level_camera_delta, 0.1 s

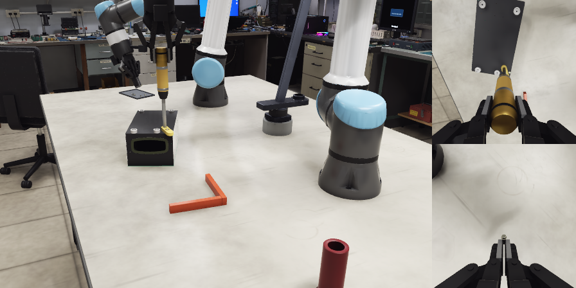R -299 343 1526, 38 92 -14, -30 -2 -95, 2. L -139 166 1062, 0 100 0, 98 0 20, 30. Camera 471, 0 36 93, 100 -1 0

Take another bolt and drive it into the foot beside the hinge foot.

R509493446494502488498 L500502500500500500471
